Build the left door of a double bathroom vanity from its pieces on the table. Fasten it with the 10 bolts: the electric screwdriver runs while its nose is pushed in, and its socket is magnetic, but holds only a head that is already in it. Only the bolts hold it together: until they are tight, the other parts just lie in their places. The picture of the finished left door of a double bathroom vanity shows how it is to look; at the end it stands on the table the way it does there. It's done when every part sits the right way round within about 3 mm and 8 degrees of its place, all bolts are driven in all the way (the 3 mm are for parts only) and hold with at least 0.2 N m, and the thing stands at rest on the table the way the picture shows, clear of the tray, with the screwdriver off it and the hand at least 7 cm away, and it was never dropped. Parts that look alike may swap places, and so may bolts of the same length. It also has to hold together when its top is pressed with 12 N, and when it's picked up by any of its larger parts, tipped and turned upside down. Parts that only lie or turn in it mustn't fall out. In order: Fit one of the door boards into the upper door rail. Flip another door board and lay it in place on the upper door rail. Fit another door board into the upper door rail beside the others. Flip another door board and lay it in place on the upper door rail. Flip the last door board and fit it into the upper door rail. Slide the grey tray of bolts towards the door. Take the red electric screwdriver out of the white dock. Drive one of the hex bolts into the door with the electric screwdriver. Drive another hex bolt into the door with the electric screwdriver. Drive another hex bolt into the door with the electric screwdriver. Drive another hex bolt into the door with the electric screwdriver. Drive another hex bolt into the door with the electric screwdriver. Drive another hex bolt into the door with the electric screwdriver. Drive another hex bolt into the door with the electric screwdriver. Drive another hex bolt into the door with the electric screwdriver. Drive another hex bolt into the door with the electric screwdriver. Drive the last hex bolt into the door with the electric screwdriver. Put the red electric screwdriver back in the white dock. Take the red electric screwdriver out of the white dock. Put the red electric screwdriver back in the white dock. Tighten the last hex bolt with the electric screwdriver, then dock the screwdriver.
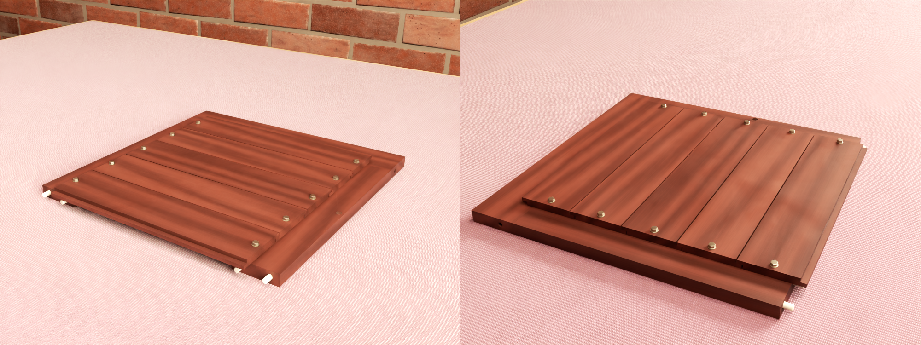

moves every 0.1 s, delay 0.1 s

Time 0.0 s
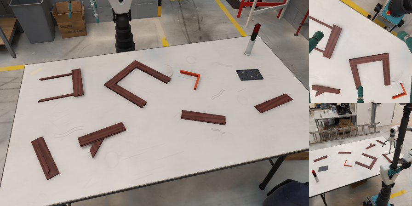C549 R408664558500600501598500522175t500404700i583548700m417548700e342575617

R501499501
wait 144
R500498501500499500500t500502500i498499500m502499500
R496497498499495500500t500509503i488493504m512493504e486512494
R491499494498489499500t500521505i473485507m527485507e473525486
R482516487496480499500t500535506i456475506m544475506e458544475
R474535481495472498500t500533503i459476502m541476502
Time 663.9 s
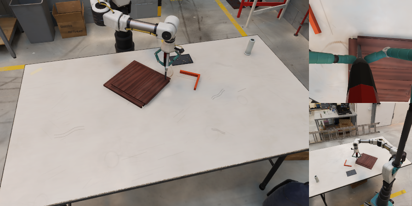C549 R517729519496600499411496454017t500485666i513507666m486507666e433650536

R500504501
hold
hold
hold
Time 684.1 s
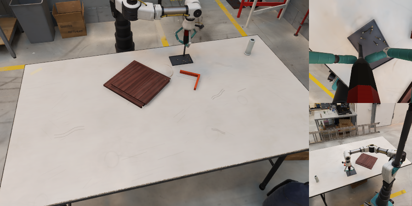C549 R552733582497600499424497435018t500486666i513508666m486509666e469654559

R513499511500482500500
R511499508500486500500
R508499505
R504499503500495499500
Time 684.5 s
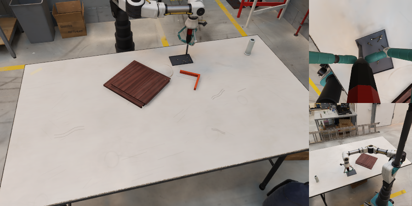C549 R557733586496600499440497420018t500486666i513508666m486509666e474654564

Rt500508495m519493488
Rm518493488
hold
hold
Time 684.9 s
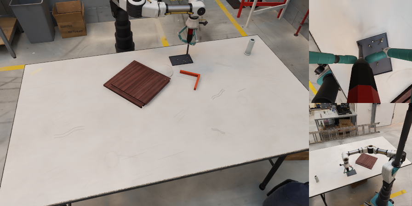C549 R558733586497600499443497418018t500487666i513508666m485509666e475653564

Re502497500
Rm519493488
R501496502
R500494501500501499500
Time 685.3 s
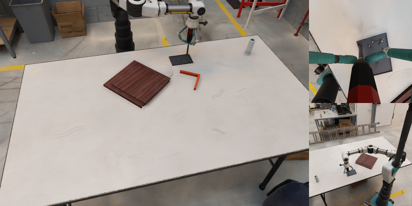C549 R558733586497600499443497418018t500487666i513508666m485509666e475653564

R496491499502503496500m518493488
R491489496505506492500
R484492492509511486500m520492487
R478496489513515481500
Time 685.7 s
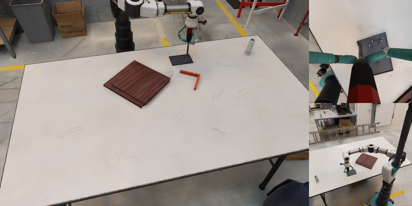C549 R557731586502600501440502420018t500486666i513508666m486509666e472652561

R474500486516518478500m519492487
R472503486519518477500
R473505486520518478500
R475508487521517478500
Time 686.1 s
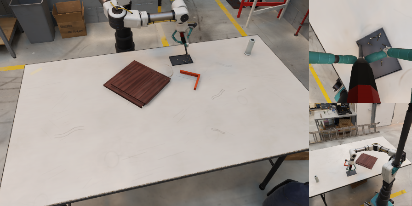C549 R551732582527595515430530435018t500486666i514508666m486509666e450660546

R476512488522514478500
R477516489521510477500
R477519489520507476500
R477521489520506475500
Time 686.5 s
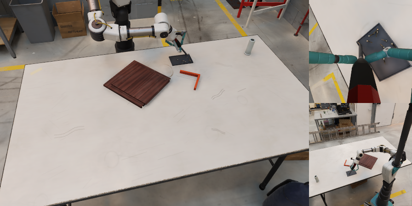C549 R545735580553580529434560456018t500486666i514508666m486509666e423675540

R478524489519505475500m519492487
R480524489518504477500
R486518491512503483500
R492510495
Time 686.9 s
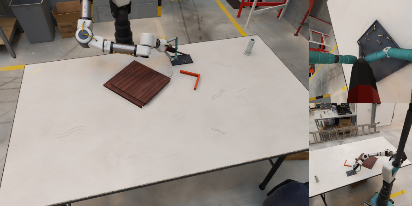C549 R540741577573555540451583474018t500487666i514508666m486509666e400693548

hold
hold
Ri486494491
hold
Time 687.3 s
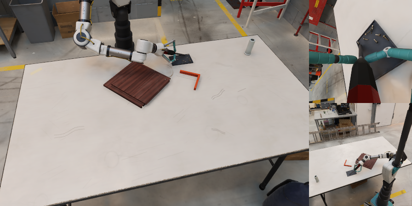C549 R539742576577549541456587477018t500487666i514508666m486509666e395699553

hold
hold
Rt500507496
R500498501500500501500
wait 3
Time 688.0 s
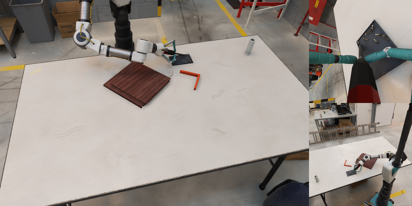C549 R539742576576549541456587478018t500487666i514508666m486509666e395699553

Rm519491487
hold
Rm518491487
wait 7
Ri485495491
hold
hold
hold
hold
R500499502
R502499505
R503500508
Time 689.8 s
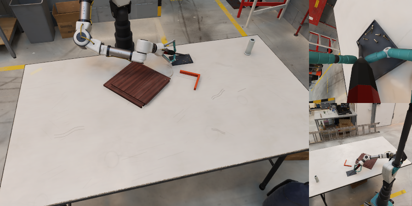C549 R539742576577549541456587478018t500487666i514509666m486509666e395699553

R505500509
R505501508
R505501506
R505501505
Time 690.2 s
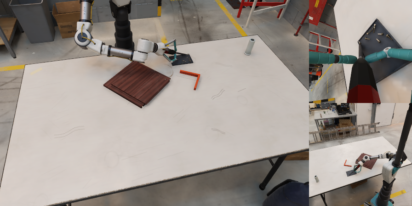C549 R540743578577549541456587478018t500486666i514509666m486509666e396700553

R504500504m519491487
R504500504i485494491
R503501503500500500500
R503502503501500499500m518492487
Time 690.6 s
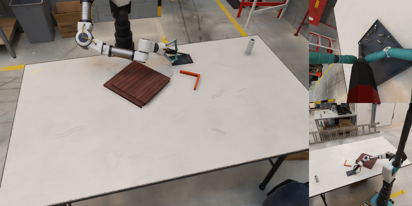C549 R542743579577549541456587478018t500486666i514508666m487508666e397700554

R501504502502500496500
R499506501503499494500
R499508501504499493500
R499509501504499492500
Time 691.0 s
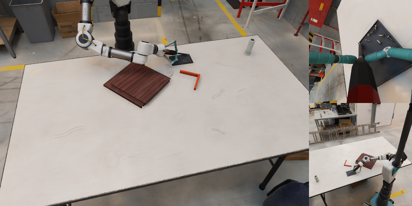C549 R542744579579544542461590480018t500486666i514508666m487508666e396703557

R500509502504499492500
R500509502504499492500
R501508503504500494500m518491487
R502507504503500495500
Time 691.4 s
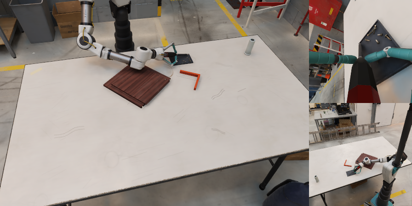C549 R541746578583534545470594485017t500486666i514508666m487508666e395710564

R503505505
R505503505i485495491m517492488
R505508508m516492489
R506509510
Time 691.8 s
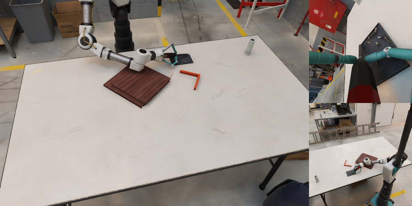C549 R542745577585529544475596486018t500486666i514508666m486509666e396713568

Rm517492488
Rm518492488
hold
R504509511m517492488
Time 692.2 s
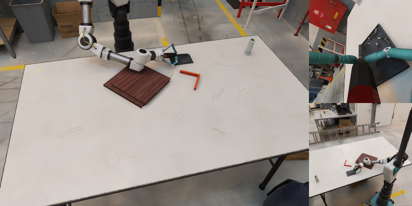C549 R542745577585529544475596486018t500486666i514508666m486509666e397714568

R502508509
R499505507
R497503505m518491487
R495500503
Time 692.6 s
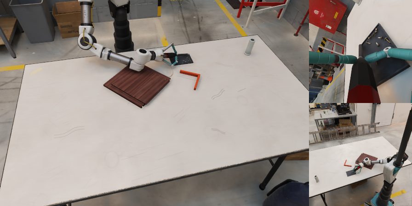C549 R542745578585529544475596486018t500486666i514508666m487509666e397714568

R494494502499499505500
R495486500496499509500m517492488
R499472501491499516500
R504462504487499524500
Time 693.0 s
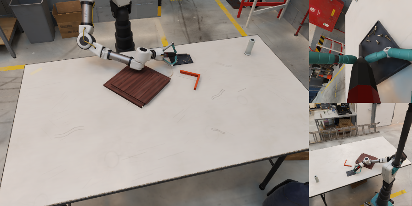C549 R541743578582537545467593483018t500486666i514508666m486509666e394708561

R508459507484499530500
R513461508482500533500
R517464510481500534500
R521465511481501534500
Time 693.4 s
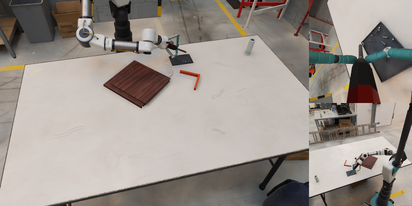C549 R543734579564568536440574469018t500486666i514508666m486509666e409682542

R524468513480501535500
R526471514480501535500
R527474517481500535500
R528478518481500534500m517491488
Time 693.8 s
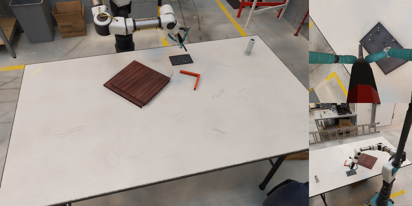C549 R548727582538590522420544459018t500486666i514508666m487509666e432665539

R528481520481500533500
R527484520482500530500
R519488516487500522500
Rm518491487
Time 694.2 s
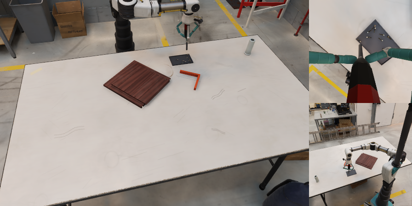C549 R555723586503600504411505454018t500486666i514508666m486508666e464649554

hold
hold
Rm518492488
hold
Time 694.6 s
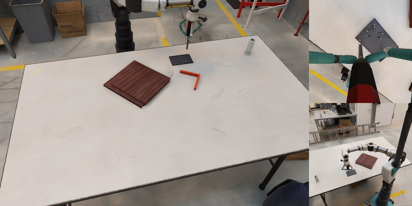C549 R556722587496600500411496454018t500486666i514508666m487508666e473645562

R499498501500500499500
hold
hold
hold
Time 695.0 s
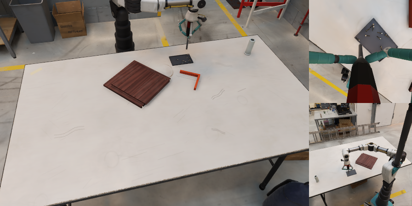C549 R556722587496600500411497454018t500486666i514508666m487509666e473645561

hold
hold
hold
hold
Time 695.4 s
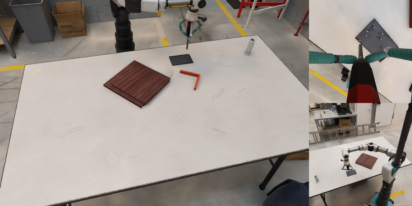C549 R556722587496600500411497454018t500486666i514508666m487509666e473645561

hold
hold
Rm517491488
hold
hold
hold
hold
hold
Ri485494491
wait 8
Rm518491488
hold
hold
hold
hold
R498500500501500498500t500508496
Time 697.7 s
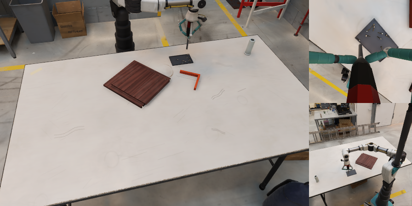C549 R556722587497600500411497454018t500486666i514508666m487508666e473645561

R491505495505500491500
R483511490510500482500
R476516485514500475500
R472520483516500471500
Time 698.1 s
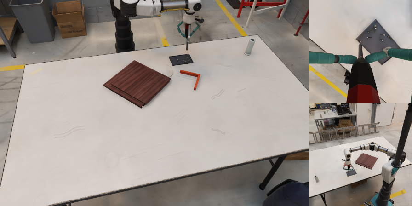C549 R554724585508600506412510454018t500486666i514508666m487508666e467648555

R472522484517500470500
R473525485517500470500
R475525487517500471500
R476525488516500471500
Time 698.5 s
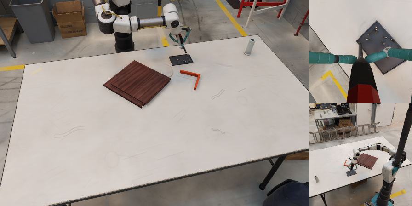C549 R547732581540589523421546459017t500486666i514508666m487508666e437663541

R477524489516500472500
R477524488515501472500
R478524488515501473500
R480524489513501475500
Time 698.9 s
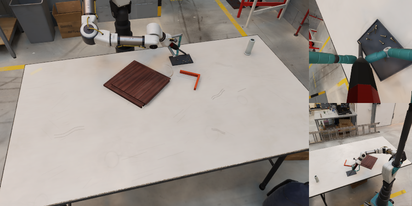C549 R541739579567564538443577471017t500486666i514508666m487508666e404687544

R486518491509501482500
hold
hold
hold
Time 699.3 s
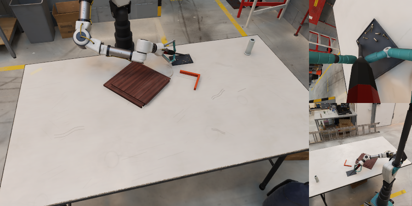C549 R538742576576550542456587478017t500486666i514508666m487508666e395697552

hold
hold
hold
hold
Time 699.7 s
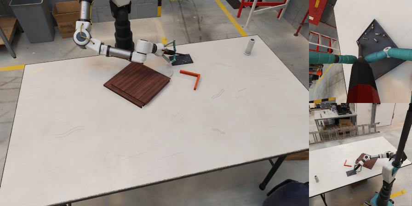C549 R539743577576549542456587478017t500486666i514508666m487508666e395698552

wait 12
Rt500508495
hold
hold
hold
hold
hold
hold
hold
R501498504i485493490
R503499507
R505500509
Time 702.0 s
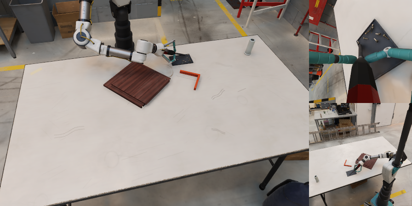C549 R539743577576549542456587478017t500486666i514508666m487508666e395698552

R506501508
R505501506
R505500504m517492488
R504500504499500501500
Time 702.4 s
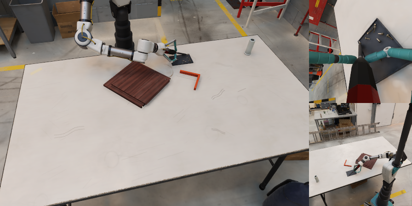C549 R541743579577549542456587478017t500486666i514508666m487508666e396699553

R504499503i484494491
R504500503500500500500
R502502502501500499500m516492489
R501504502502500497500
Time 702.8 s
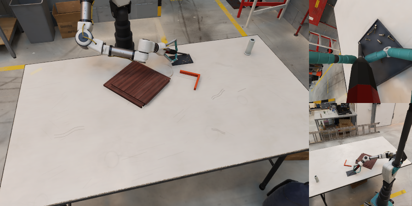C549 R542743579577549542457587478017t500486666i514508666m487508666e397699553

R499507502503500495500
R499508502504499493500
R499509502504499492500
R499510502504499492500
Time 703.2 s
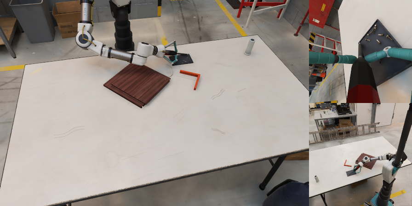C549 R542745579580542543463591482017t500486666i514508666m487508666e396703557

R500510503504500492500
R501509504503500494500t500509495
R502507504502500496500
R504504505e502507505
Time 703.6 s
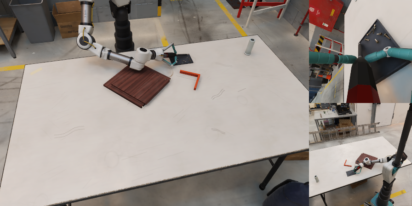C549 R541747579584532545471595486017t500486666i514508666m487508665e395711565

R505503506
R506504507m516492490
R507504507
R507504507m516491489
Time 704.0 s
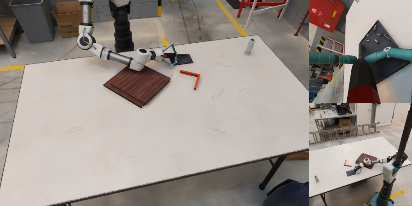C549 R542747578584531544473595485017t500487666i514508666m487509666e395712566

hold
hold
R506504507
R504503506501499501500
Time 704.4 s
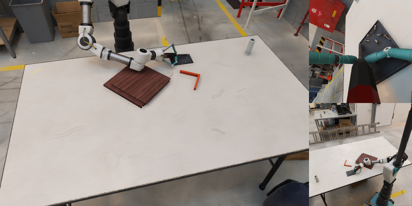C549 R542747579584531544473595485017t500486666i514508666m487508666e396712566

R501501504
R498499502
R495497500
R493493498500499502500i484493490
